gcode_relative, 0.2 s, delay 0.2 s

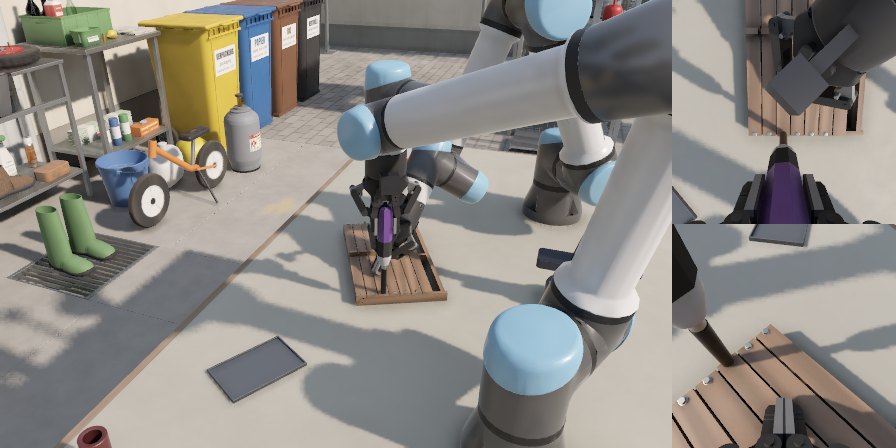R 382 60 812, 22 59 -77, 94 -34 0, 0. L 354 129 951, 0 -3 -100, -89 -45 1, 28. Camera 72 1046 1454, 34 -82 -47, -93 -38 -2

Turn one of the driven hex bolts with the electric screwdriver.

T2 G91 G1 X-0.1 Y0.0 Z-1.2 A0.0 B0.0 C0.0 S18.3
